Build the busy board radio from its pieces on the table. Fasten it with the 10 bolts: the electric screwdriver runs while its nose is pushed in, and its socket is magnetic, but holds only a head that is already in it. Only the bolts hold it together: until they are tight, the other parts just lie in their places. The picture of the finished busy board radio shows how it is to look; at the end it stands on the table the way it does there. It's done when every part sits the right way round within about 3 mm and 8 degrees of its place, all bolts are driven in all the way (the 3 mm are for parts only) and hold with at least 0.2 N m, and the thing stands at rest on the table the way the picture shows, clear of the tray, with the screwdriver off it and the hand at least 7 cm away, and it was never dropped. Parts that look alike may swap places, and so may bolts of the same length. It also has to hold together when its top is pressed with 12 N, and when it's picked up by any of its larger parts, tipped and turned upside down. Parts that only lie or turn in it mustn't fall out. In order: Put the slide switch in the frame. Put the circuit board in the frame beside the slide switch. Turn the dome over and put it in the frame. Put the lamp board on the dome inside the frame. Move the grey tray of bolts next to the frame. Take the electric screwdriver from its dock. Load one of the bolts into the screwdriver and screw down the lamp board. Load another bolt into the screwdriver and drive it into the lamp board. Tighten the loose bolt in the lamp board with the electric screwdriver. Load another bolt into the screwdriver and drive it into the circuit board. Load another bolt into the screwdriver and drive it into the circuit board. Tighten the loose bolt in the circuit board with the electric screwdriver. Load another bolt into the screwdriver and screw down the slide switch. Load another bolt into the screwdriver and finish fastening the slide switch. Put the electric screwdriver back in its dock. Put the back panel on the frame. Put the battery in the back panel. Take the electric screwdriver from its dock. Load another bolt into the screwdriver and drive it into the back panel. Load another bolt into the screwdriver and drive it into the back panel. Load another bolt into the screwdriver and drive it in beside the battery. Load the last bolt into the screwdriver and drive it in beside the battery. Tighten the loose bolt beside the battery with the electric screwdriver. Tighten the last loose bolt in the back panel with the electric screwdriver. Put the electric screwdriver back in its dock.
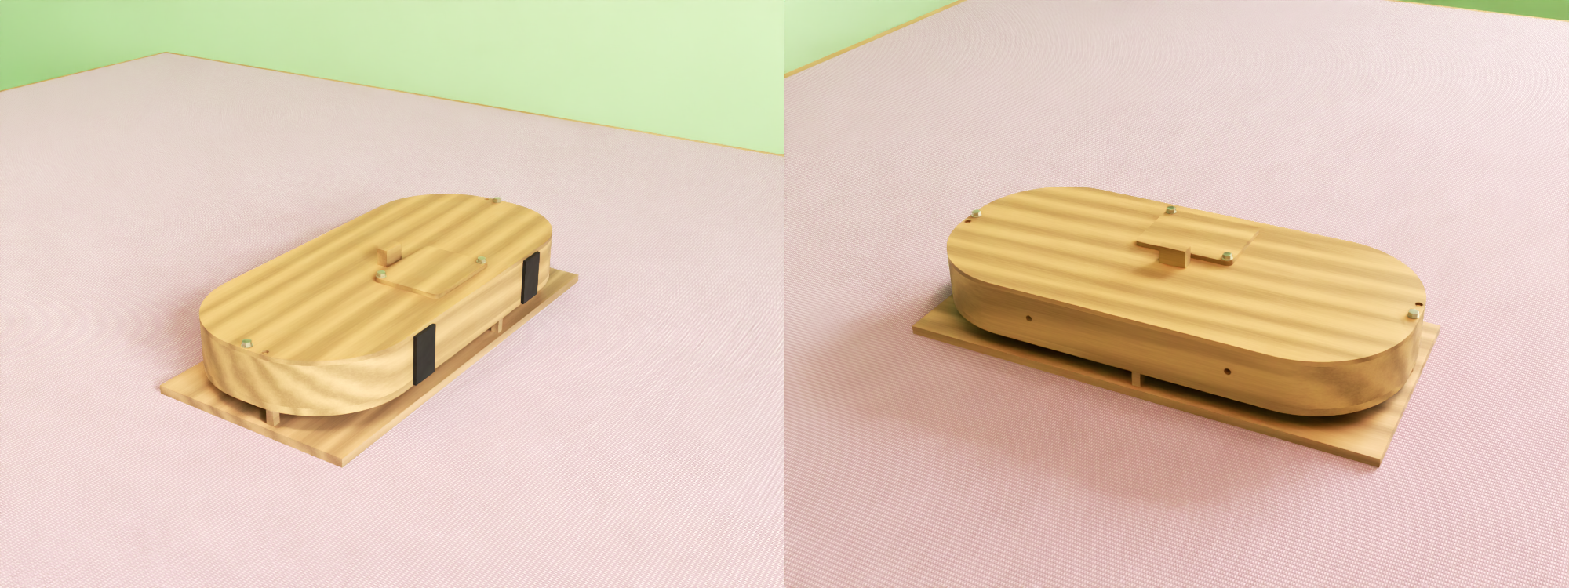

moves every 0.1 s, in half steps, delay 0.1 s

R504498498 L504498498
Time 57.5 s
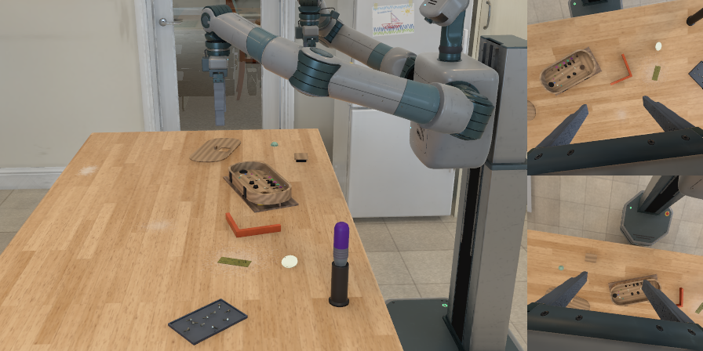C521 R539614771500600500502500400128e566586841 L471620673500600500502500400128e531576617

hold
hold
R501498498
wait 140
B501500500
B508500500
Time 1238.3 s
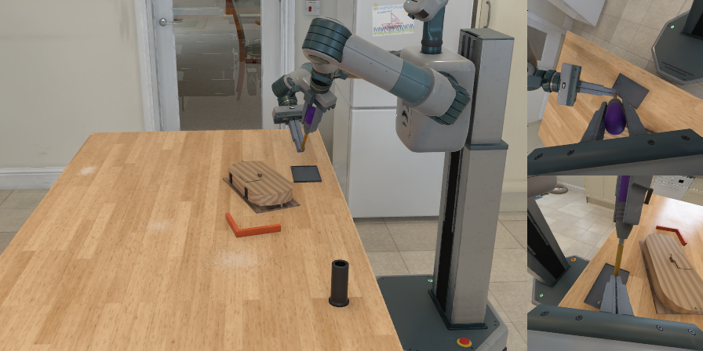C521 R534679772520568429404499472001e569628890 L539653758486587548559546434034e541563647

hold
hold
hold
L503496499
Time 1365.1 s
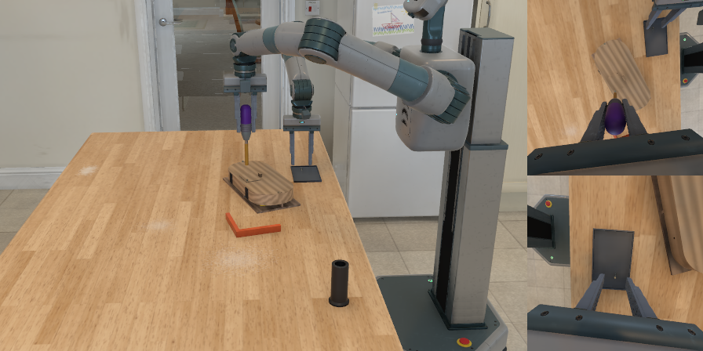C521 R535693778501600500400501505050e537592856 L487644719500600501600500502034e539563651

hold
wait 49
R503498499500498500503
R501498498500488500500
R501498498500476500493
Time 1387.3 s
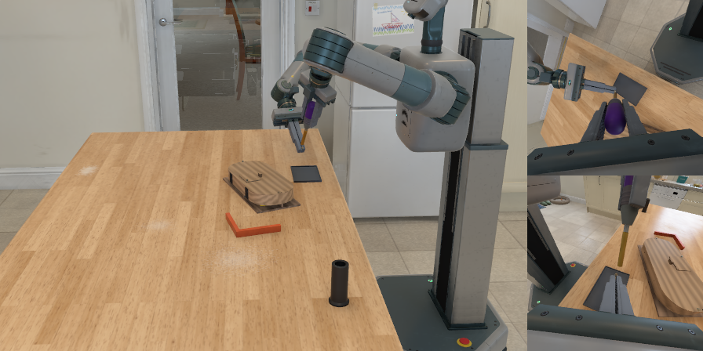C521 R534679772522561424404500472002e565607889 L538648755487587548559546433034e541568640

hold
hold
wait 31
L502498501500500500490
L504500505e498498508
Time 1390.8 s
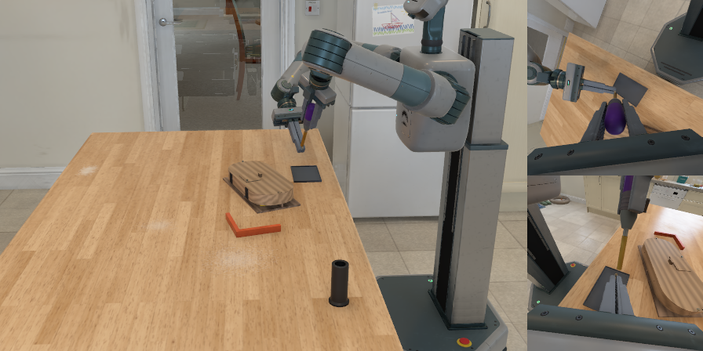C521 R534679772522561424404500472002e565607889 L538649755487587548559546433034e540569641

L505504507
L507508508
L505508507
L501508505
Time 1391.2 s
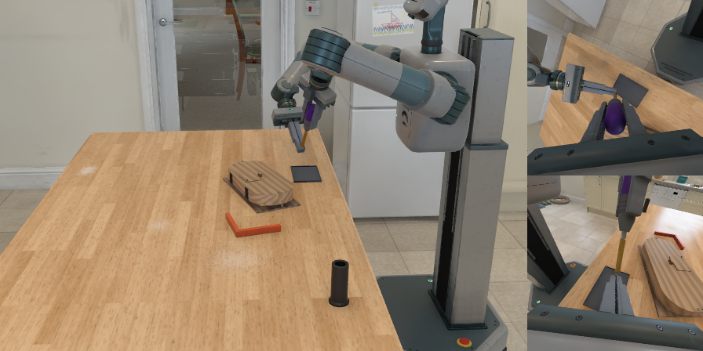C521 R534679772522561424404500472002e565607889 L539650757487587548559546433034e540568642

L500508504
L501508503
L502508504
L501508505
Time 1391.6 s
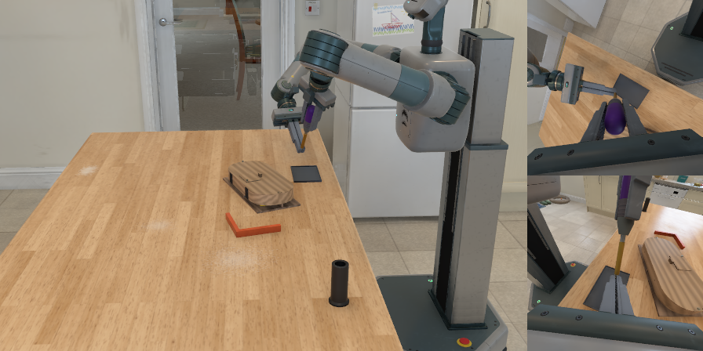C521 R534679772522562425404500472002e565607889 L538651758487587548559546433034e539569644

L501508505
L501508505
L502508504
hold
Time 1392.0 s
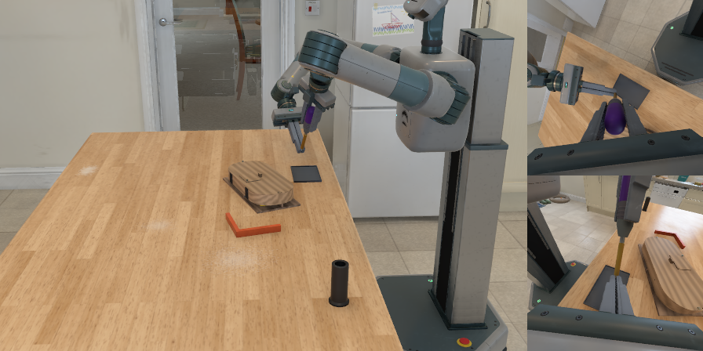C521 R534679773522562425404500472002e565607889 L538652758487587548559546433034e538570645

L502506501
hold
L502500501
L505494496
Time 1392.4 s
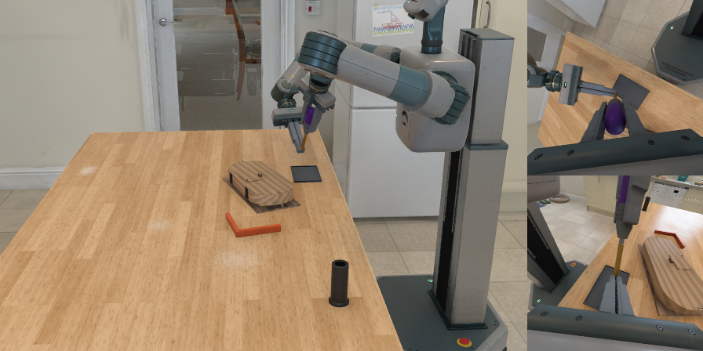C521 R534679773522562425404500472002e565607889 L538653758487587548559546433034e538570645

L504490493
hold
hold
hold
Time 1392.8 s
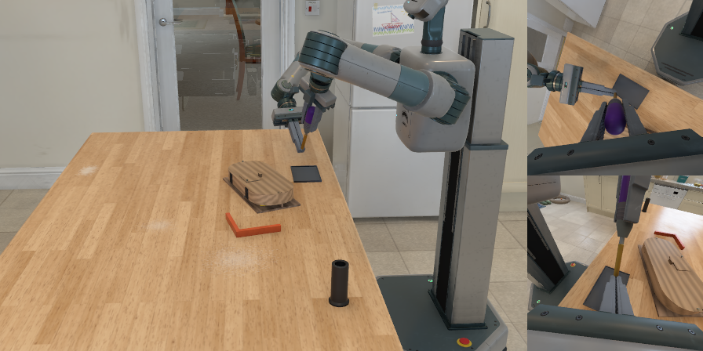C521 R534679772522562424404500472001e565607889 L539652758487587548559546433034e538570644

L503496499
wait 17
R502498497500500500515
R502498497500500500512
L501496498503500499500
hold
hold
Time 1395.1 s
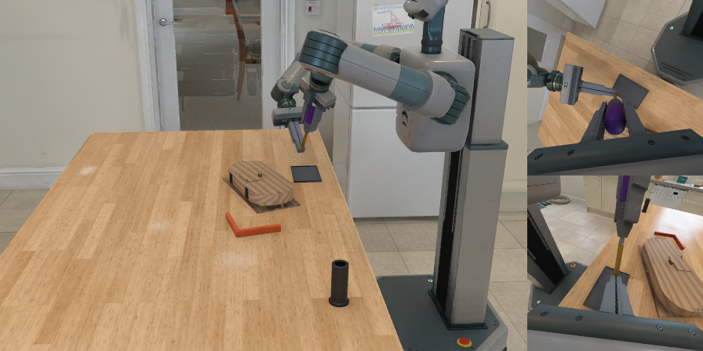C521 R534679772522561424404500472001e565607889 L539652758487587548559546433034e538570644

hold
R503500499
hold
hold
